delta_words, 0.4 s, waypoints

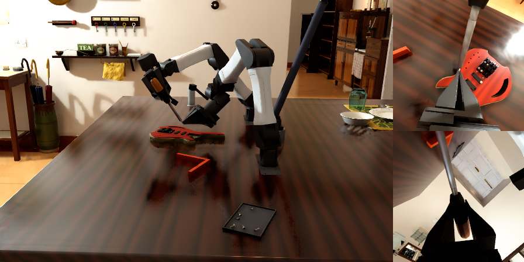R -122 308 1501, 23 10 -97, 83 -54 14, 29. L -44 413 1527, -71 67 -24, -30 2 95, 1. Camera 1262, 0 28 96, 100 -1 0

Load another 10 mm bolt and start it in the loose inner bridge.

R left 1 up 2 tipaway 0 close 10 L left 1 up 2 tipleft 1 close 1
